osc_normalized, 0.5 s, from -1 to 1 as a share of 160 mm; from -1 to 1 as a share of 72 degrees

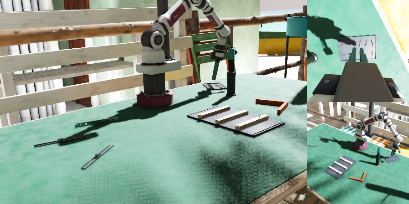R -22 416 51, -11 -18 -98, -77 64 -3, 11. Camera 1165 -851 396, -78 56 -26, 60 80 -5

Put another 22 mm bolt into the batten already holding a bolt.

[-0.040, -0.009, -0.135, -0.003, 0.014, 0.010, 0.73]
